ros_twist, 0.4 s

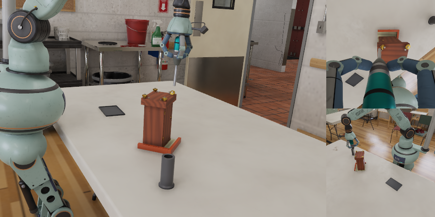R 449 -338 330, -5 0 -100, -98 -18 5, 29, tips 0 -25 133, 19 9 131, -18 8 131. Base. Camera -193 -1315 494, 50 82 -29, 86 -51 6

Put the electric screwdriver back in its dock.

twist: {linear: {x: -0.078, y: -0.115, z: 0.029}, angular: {x: 0.00, y: 0.00, z: -0.26}}
gripper: {position: 0.013}
thumb: {thumb_x: 0.000, thumb_y: 0.000, thumb_z: 0.000}
index: {index_x: 0.000, index_y: 0.000, index_z: 0.000}
middle: {middle_x: 0.000, middle_y: 0.000, middle_z: 0.000}
cmd_vel: {linear: {x: 0.000, y: 0.000}, angular: {z: 0.000}}
